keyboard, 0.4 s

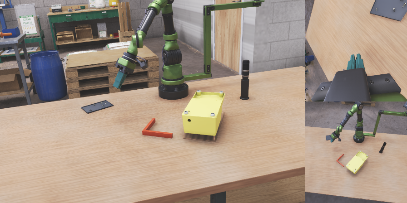R -193 429 1274, -49 83 -26, 29 44 85, 6. Camera 604, -3 38 93, 100 7 0

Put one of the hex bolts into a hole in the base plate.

> d78 r7 s35 k8 e12 l10 x6
